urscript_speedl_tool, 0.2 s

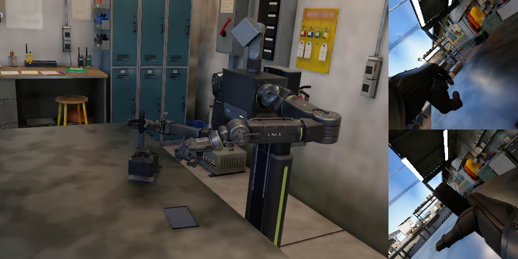R -266 547 1908, -40 -7 -91, -90 -16 41, 81, tips 13 -10 103, 18 89 104, 3 89 105, -11 90 102, -24 87 86. L -7 442 1114, -42 91 -3, 90 42 6, 9, tips 15 -24 90, 15 -55 91, 6 -37 62, -8 -34 55, -18 -33 50. Base. Camera 699, 2 28 96, 100 -6 0

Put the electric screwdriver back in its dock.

speedl(in_tool([0.001, 0.002, -0.076, 0.00, 0.00, 0.00]), a=5) # right
rq_move(0) # right
set_thumb([0.000, 0.000, 0.000]) # right
set_index([0.000, 0.000, 0.000]) # right
set_middle([0.000, 0.000, 0.000]) # right
set_ring([0.000, 0.000, 0.000]) # right
set_little([0.000, 0.000, 0.000]) # right
speedl(in_tool([-0.002, 0.000, 0.001, 0.00, 0.00, 0.00]), a=5) # left
rq_move(226) # left
set_thumb([0.000, 0.000, 0.000]) # left
set_index([0.000, 0.000, 0.000]) # left
set_middle([0.000, 0.000, 0.000]) # left
set_ring([0.000, 0.000, 0.000]) # left
set_little([0.000, 0.000, 0.000]) # left
set_base([0.000, 0.000, 0.00])
